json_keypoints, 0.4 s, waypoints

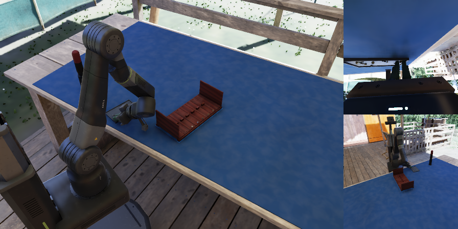R 310 199 18, -32 73 -61, -92 -39 1, 6. Base. Camera -75 -755 958, 44 59 -68, 79 -61 -2
{"arm": {"points": [347.5, 111.2, 91.1, 321.6, 203.8, 18.2, 297.4, 193.4, 18.4]}, "base": [0.0, 0.0, 0.000]}

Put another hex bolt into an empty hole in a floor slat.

{"arm": {"points": [349.1, 112.9, 98.1, 319.5, 203.0, 23.9, 301.2, 194.9, 24.1]}, "base": [0.0, -0.4, 0.000]}
